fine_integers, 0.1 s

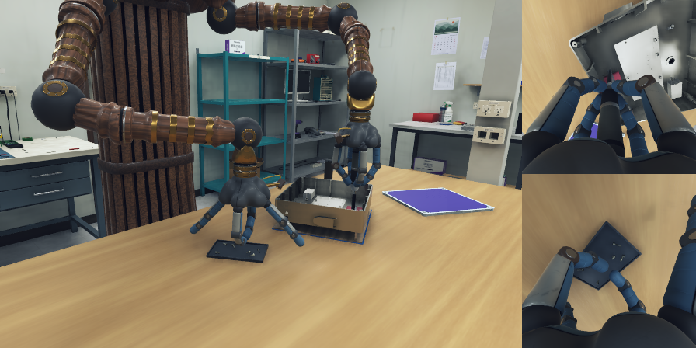R 594 -118 795, 0 -1 -100, 50 -87 1, 10, tips 0 -15 163, 146 0 157, 0 15 163, -144 0 160. L 700 245 915, 1 2 -100, -70 -71 -2, 23, tips 0 21 177, 19 0 177, 1 -22 177, -24 1 179. Base. Camera 1220 -706 1198, -67 70 -25, 72 70 1
59429,-11814,79533,30287,8125,-3,1022,0,-1506,16271,14596,13,15735,-43,1476,16295,-14388,-22,15952,69978,24490,91489,-28842,11892,10,2256,0,2057,17734,1907,-49,17726,60,-2159,17748,-2376,60,17899,0,0,0

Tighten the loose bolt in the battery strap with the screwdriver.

59451,-11785,79517,30280,8122,-5,1055,0,-1482,16298,14549,13,15774,1,1415,16292,-14655,-23,15687,69900,24457,90525,-28867,11906,-3,760,0,-237,16239,-1257,46,15366,-137,1144,15447,1322,28,15289,1,-16,4
